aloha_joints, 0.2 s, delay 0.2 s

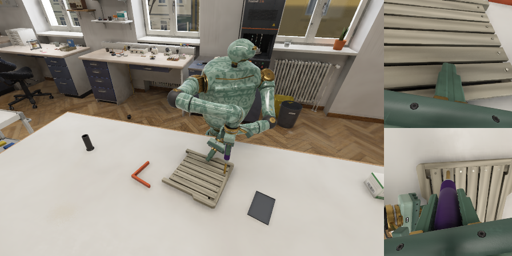R joints 112 37 -98 92 -115 106 -38, 547 -186 200, 1 1 -100, 86 -52 0, 30. L joints 61 -5 -90 87 25 -57 -114, 436 -248 42, 46 -69 -56, -83 -56 0, 0. Torso joints 251. Base. Camera 1166 -516 823, -79 18 -58, 23 97 0
[1.070, -0.093, -1.570, 1.518, 0.445, -0.999, -1.996, 0.00, 1.959, 0.642, -1.712, 1.609, -2.013, 1.849, -0.657, 0.27, 0.251, 0.000, 0.000, 0.000]

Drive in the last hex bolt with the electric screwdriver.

[1.071, -0.096, -1.576, 1.504, 0.458, -1.000, -2.001, 0.00, 2.002, 0.641, -1.698, 1.642, -1.995, 1.895, -0.645, 0.18, 0.251, 0.000, 0.000, 0.000]
